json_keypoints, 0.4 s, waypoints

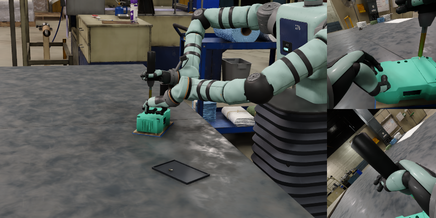R 570 -229 195, 71 70 2, 70 -71 -4, 0, tips 14 54 94, 19 39 104, 4 32 102. L 552 -152 72, -4 -58 -81, -97 21 -11, 5, tips 15 -27 90, 15 -52 92, 5 -37 62. Base. Camera 944 1467 566, -25 -93 -27, -97 25 3
{"right": {"points": [485.0, -313.1, 192.9, 563.3, -221.6, 195.4, 577.4, -235.8, 194.6], "thumb": [14.5, 54.4, 93.9], "index": [19.2, 39.4, 103.7], "middle": [4.4, 32.4, 102.3]}, "left": {"points": [556.4, -82.3, 169.4, 539.8, -149.6, 70.7, 564.0, -154.8, 73.4], "thumb": [14.7, -27.0, 90.5], "index": [14.7, -52.4, 92.1], "middle": [5.5, -36.5, 62.0]}, "base": [0.0, 0.0, 0.000]}

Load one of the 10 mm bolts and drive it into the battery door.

{"right": {"points": [484.8, -312.8, 193.6, 563.1, -221.4, 196.3, 577.1, -235.6, 195.5], "thumb": [14.3, 47.3, 98.5], "index": [18.1, 37.9, 103.0], "middle": [5.5, 36.2, 104.5]}, "left": {"points": [555.6, -82.2, 169.7, 539.5, -149.5, 70.8, 563.4, -154.5, 73.4], "thumb": [14.7, -26.9, 90.5], "index": [14.5, -52.1, 92.0], "middle": [5.5, -36.6, 62.2]}, "base": [-0.1, 0.8, 0.000]}
